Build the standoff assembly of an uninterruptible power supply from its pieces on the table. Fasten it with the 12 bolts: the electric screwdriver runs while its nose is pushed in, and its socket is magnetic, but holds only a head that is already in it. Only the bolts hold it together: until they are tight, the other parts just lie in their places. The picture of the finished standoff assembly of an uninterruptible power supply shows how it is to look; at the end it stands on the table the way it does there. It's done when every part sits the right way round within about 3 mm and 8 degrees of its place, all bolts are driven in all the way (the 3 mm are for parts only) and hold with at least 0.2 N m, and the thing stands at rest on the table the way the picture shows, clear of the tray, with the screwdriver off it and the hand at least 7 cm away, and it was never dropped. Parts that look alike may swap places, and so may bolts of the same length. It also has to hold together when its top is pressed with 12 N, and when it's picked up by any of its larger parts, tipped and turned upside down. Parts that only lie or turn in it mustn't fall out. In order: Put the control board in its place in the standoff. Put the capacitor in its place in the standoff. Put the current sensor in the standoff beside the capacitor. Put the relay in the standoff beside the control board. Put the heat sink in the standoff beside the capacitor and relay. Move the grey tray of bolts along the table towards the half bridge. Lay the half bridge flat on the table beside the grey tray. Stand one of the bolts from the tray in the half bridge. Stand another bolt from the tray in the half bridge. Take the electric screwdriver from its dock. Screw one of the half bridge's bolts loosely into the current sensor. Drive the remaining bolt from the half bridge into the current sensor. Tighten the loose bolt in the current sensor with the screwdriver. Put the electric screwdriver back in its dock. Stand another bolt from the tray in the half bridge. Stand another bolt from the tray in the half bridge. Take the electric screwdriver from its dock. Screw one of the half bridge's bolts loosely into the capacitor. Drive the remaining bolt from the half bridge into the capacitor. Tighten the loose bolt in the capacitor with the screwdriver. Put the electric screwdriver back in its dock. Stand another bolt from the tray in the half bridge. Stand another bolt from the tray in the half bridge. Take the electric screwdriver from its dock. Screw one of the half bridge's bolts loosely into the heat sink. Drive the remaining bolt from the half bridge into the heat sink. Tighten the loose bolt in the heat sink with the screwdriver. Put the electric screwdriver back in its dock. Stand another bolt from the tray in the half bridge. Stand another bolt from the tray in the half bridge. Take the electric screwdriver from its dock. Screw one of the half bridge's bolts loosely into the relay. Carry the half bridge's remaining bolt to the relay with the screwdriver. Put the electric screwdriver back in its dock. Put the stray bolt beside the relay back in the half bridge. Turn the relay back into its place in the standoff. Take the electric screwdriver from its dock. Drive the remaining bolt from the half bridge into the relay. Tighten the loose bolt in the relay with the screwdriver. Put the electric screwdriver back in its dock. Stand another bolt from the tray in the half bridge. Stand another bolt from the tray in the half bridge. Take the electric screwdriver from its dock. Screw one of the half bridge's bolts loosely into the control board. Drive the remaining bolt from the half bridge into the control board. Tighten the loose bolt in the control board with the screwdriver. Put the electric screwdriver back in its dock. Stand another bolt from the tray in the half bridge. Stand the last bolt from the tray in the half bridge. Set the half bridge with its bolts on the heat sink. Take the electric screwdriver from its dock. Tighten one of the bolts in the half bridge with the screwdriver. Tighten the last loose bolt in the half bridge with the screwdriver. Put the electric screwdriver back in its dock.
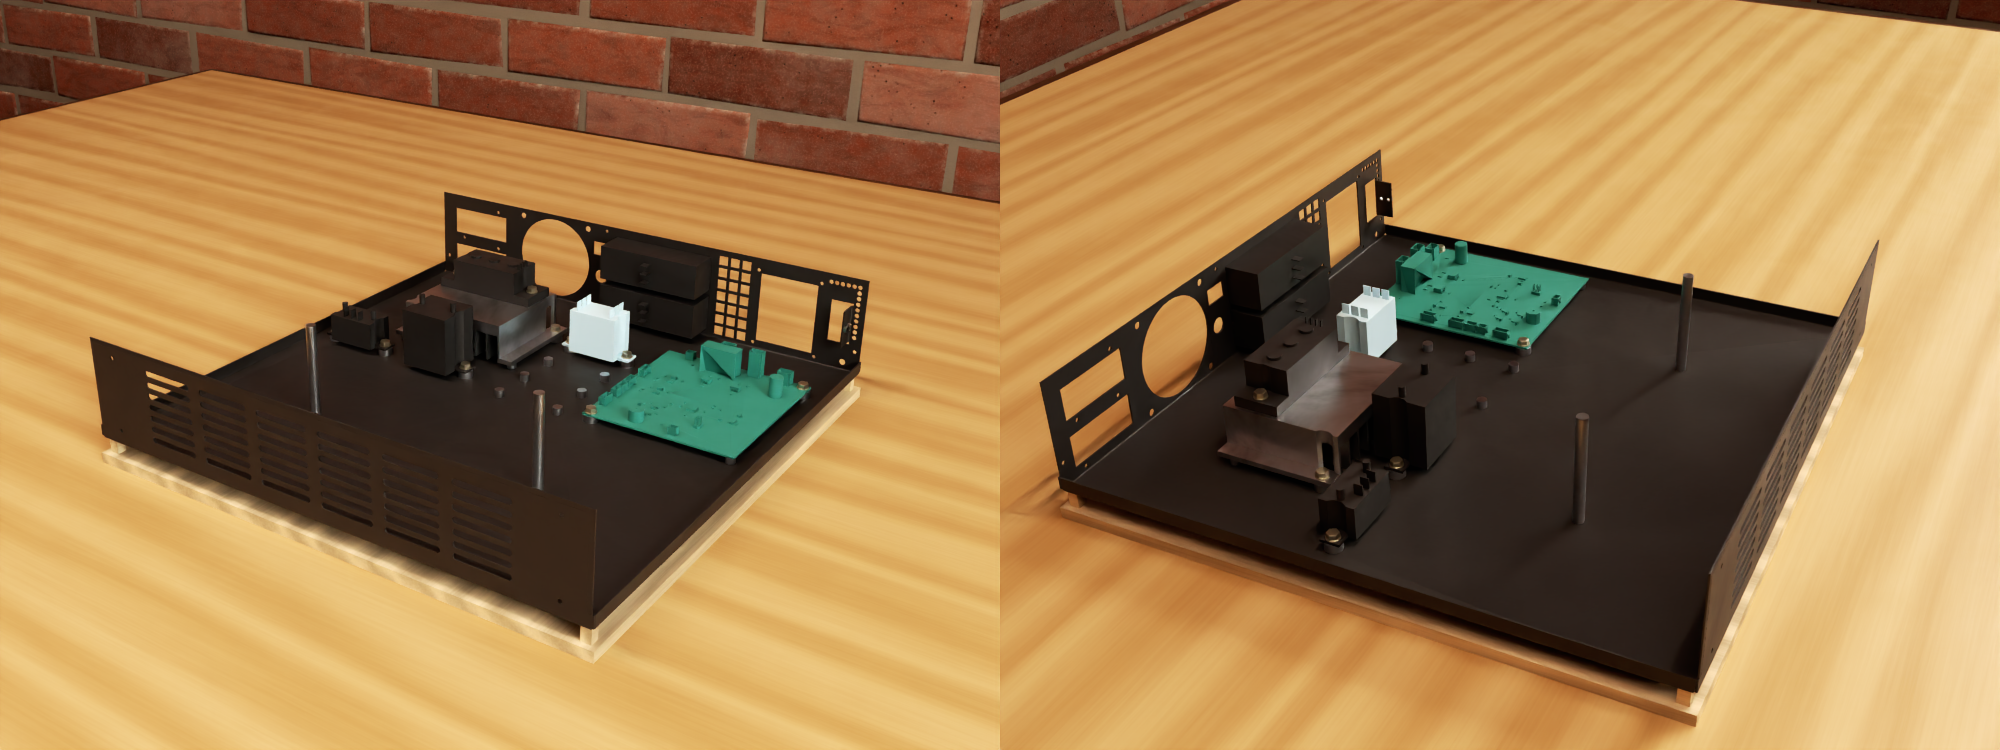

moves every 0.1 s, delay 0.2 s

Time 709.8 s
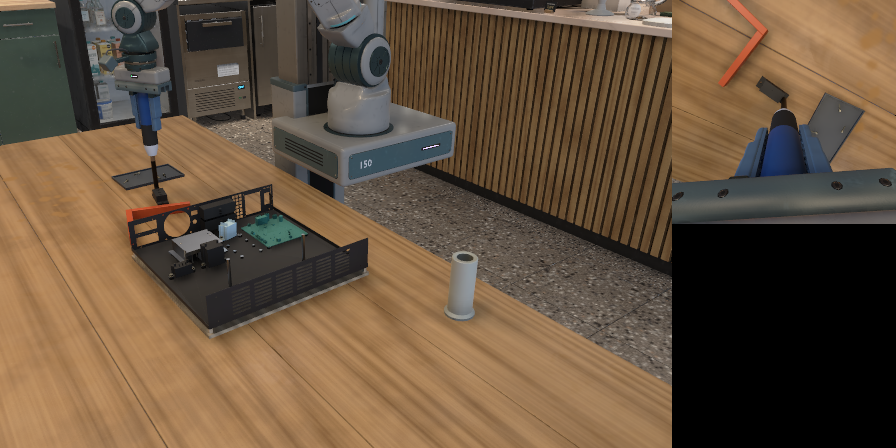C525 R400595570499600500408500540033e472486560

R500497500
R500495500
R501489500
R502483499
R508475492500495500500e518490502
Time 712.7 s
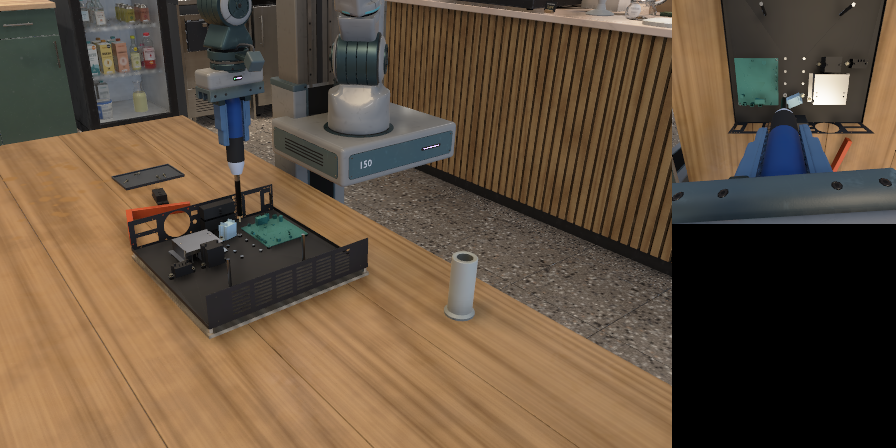C525 R456584510500600499425499433033e505474563

hold
hold
hold
hold
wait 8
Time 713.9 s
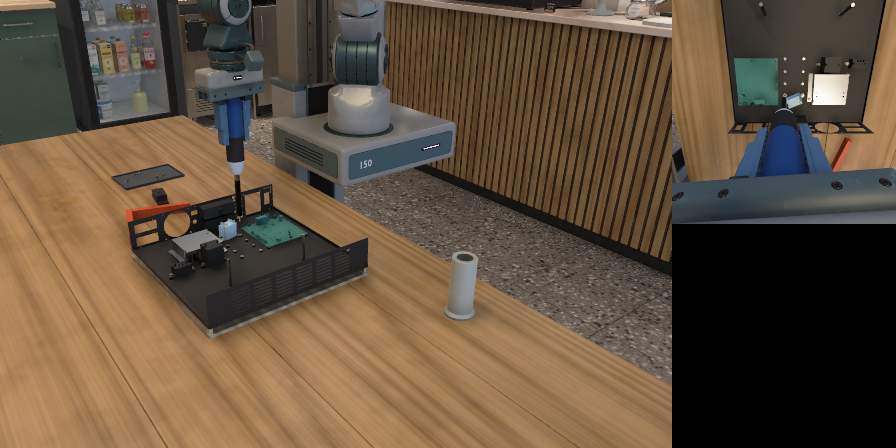C525 R456584510500600499425499433033e505474563

hold
R500500501
R497502502
R495505503
R493507503
R494508504
R494508504
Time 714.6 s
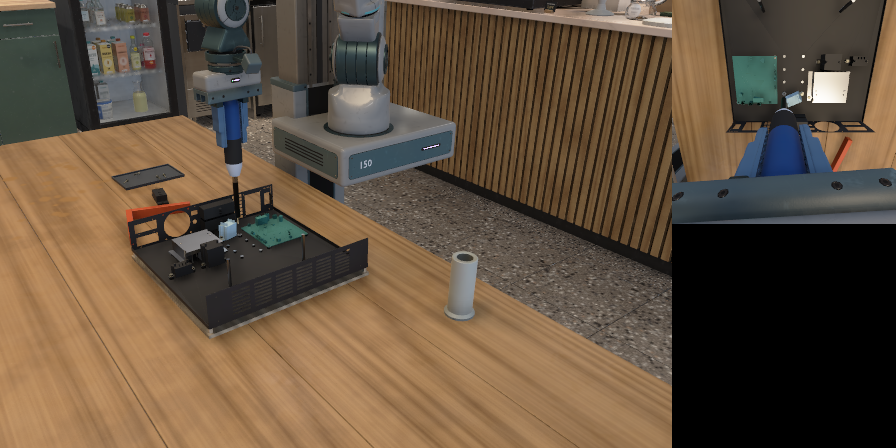C525 R454585511500600499425499433033e505474562

R494508504
R495509502
R498507501
R500502500
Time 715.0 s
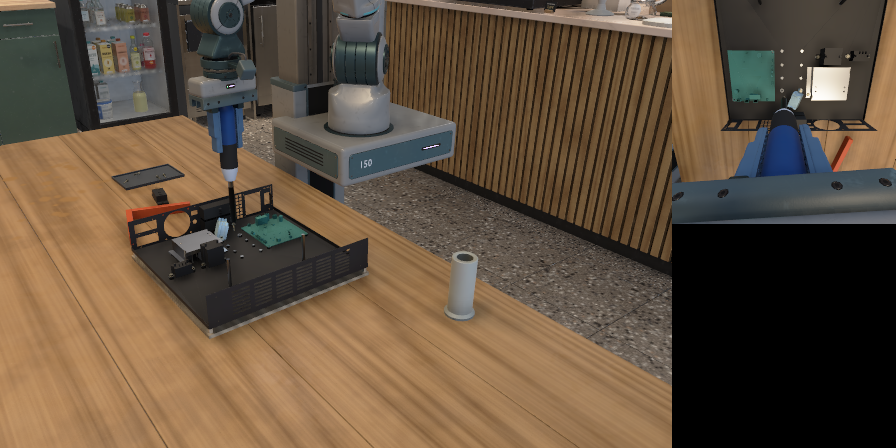C525 R452589513500600499425499433033e503475561

R501500501
R500501500
hold
hold
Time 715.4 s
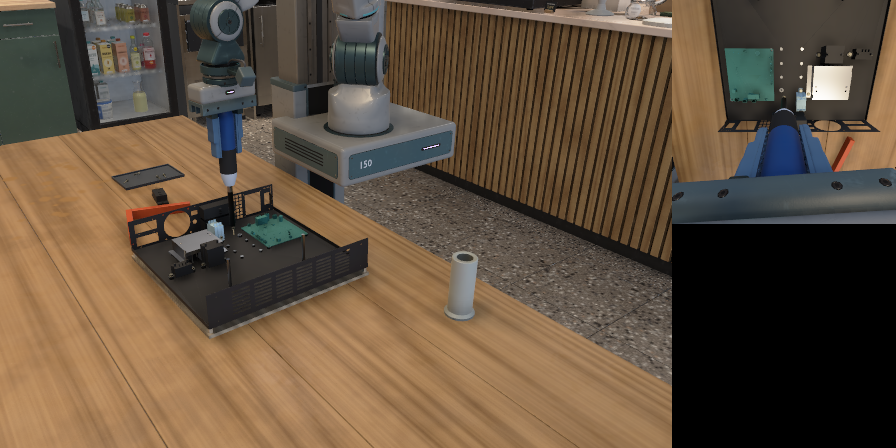C525 R451590513500600499425499433033e502476559

hold
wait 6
R500498501
R501498500
hold
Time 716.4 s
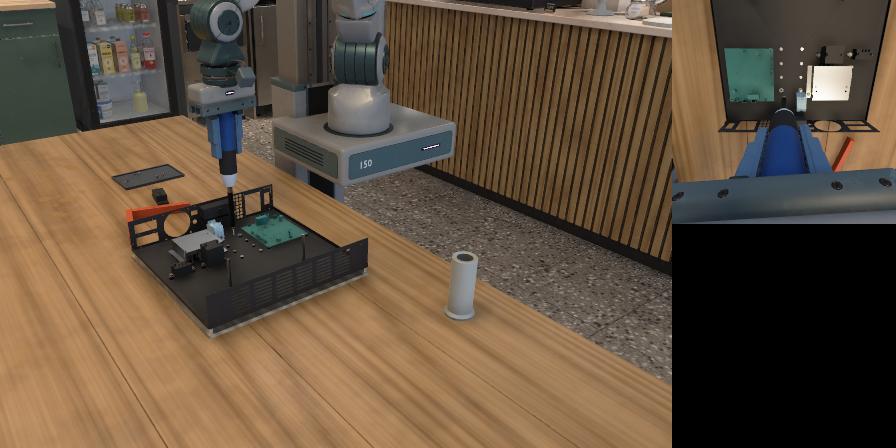C525 R451591513500600499425499433033e502476559

R502499499
R502499499
R502499499
R502499498
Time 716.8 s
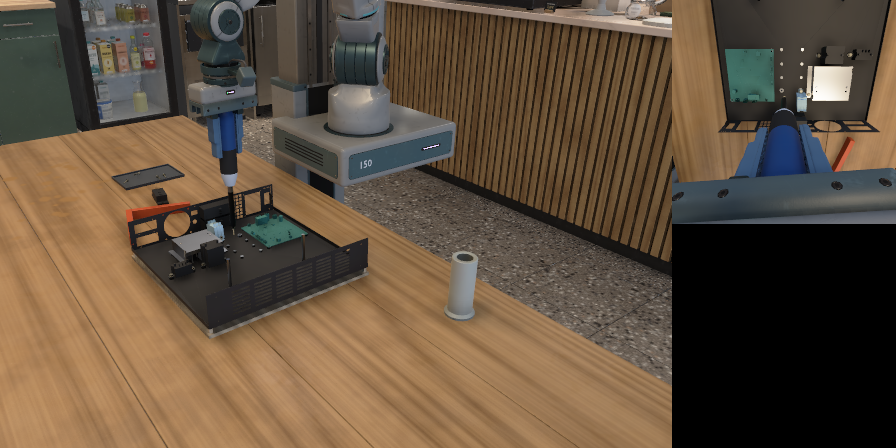C525 R452590512500600499425499433033e502476559

hold
R502499498
hold
R501499499
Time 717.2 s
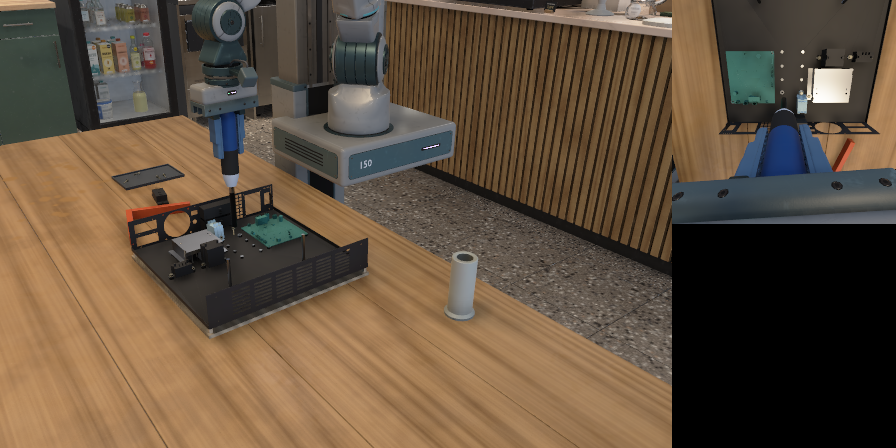C525 R452590512500600499425499433033e503476559

R501499499
R502499499
R502499499
R502499499
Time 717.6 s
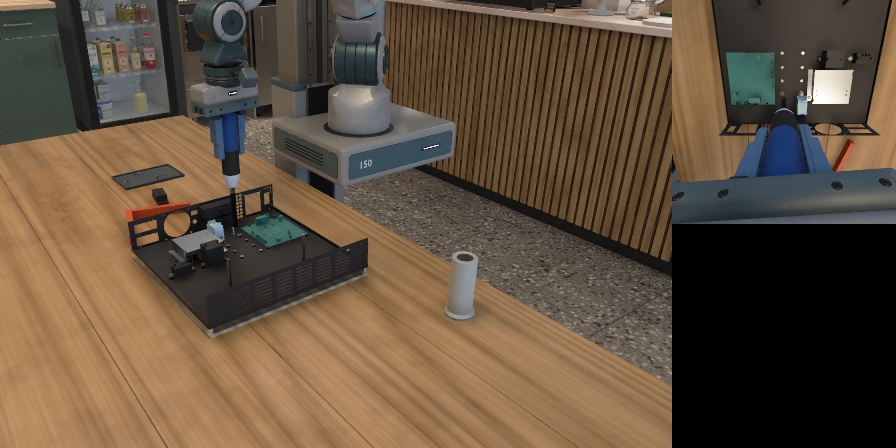C525 R453590511500600499425499433033e503476559

R502499498
R502499499
R502499499
R502498500
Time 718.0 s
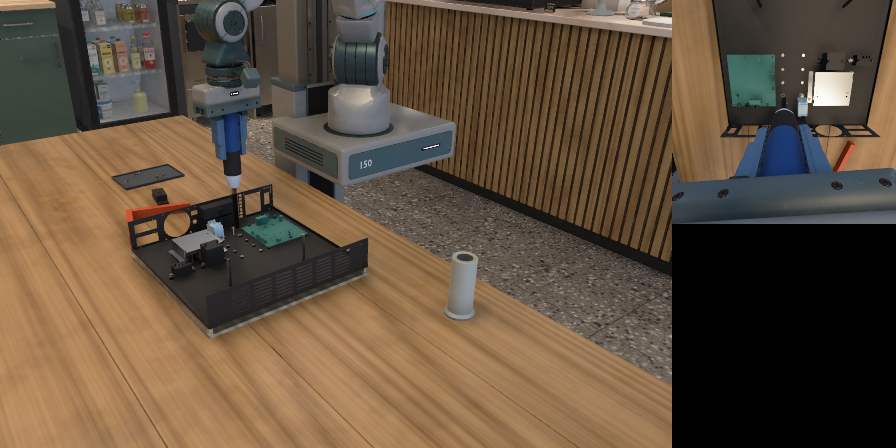C525 R454591511500600499425499433033e503476559

R502498499
R502499499
R501500499
hold
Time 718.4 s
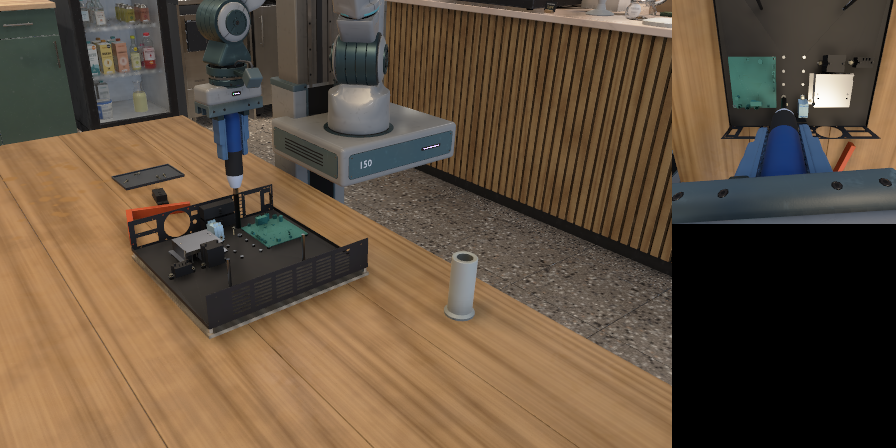C525 R455590510500600499425499433033e504476559

R500500500
hold
hold
hold
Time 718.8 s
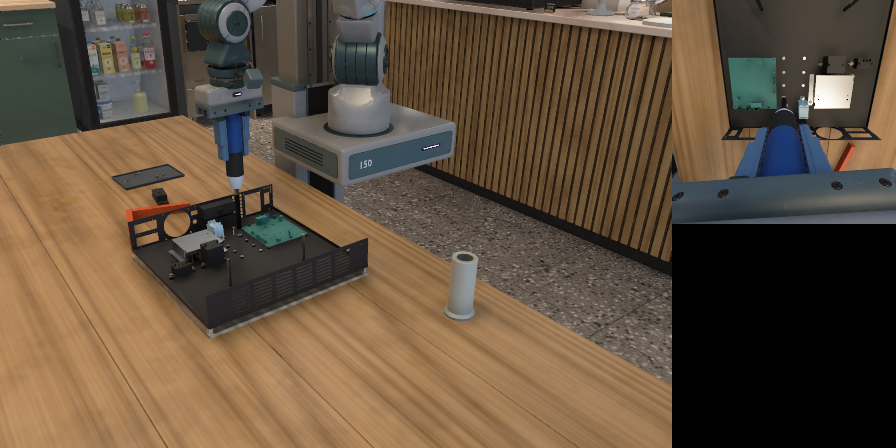C525 R455591510500600499425499433033e504476558

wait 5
R500500500
R500501500
R500502500
R500502500
hold
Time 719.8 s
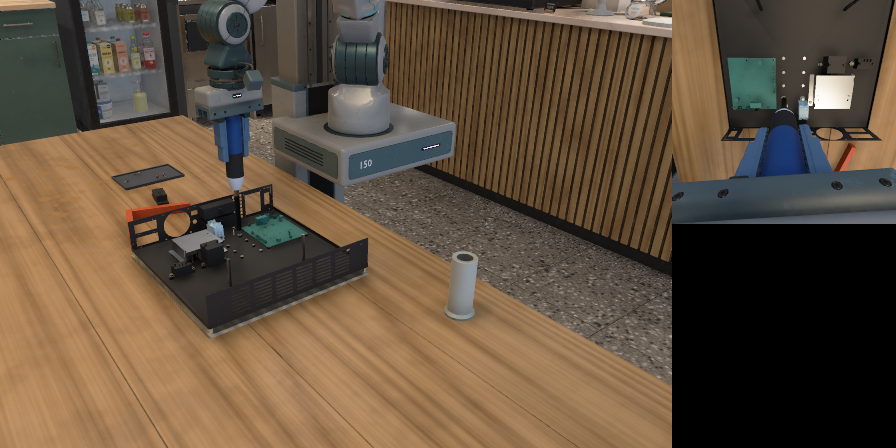C525 R455591510500600499425499433033e503476558

R500501500
hold
hold
hold
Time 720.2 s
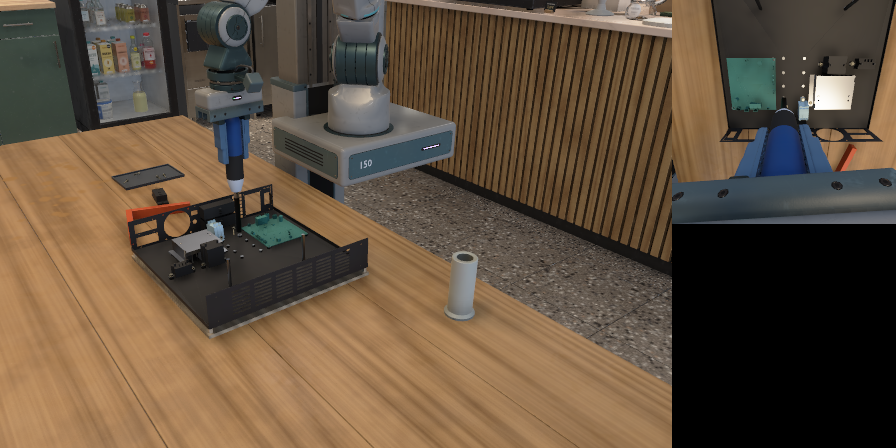C525 R455592510500600499425499433033e503476557

hold
hold
hold
hold
R501500501
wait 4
